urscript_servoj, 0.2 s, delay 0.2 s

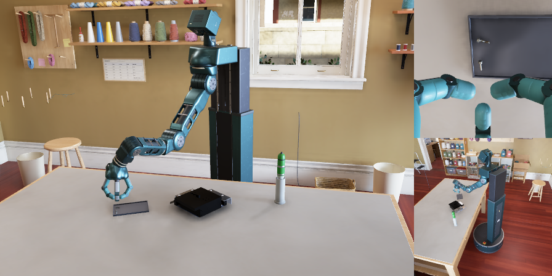R joints -11 45 63 -36 -88 -107, 659 56 823, 15 7 -99, -44 90 0, 20, tips 0 -18 137, 16 9 137, -16 9 137. Torso joints 586. Base. Camera 1427 1352 1548, -68 -67 -30, -70 71 -3
servoj([-0.1983, 0.7786, 1.1069, -0.6321, -1.5326, -1.8594])
rq_move(220)
set_thumb([0.000, -0.018, 0.137])
set_index([0.016, 0.009, 0.137])
set_middle([-0.016, 0.009, 0.137])
set_torso([0.586])
set_base([0.000, 0.000, 0.0000])

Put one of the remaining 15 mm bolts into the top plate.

servoj([-0.1796, 0.7821, 0.9915, -0.6347, -1.4370, -1.8012])
rq_move(219)
set_thumb([0.000, -0.019, 0.136])
set_index([0.016, 0.010, 0.137])
set_base([0.000, 0.000, -0.0004])
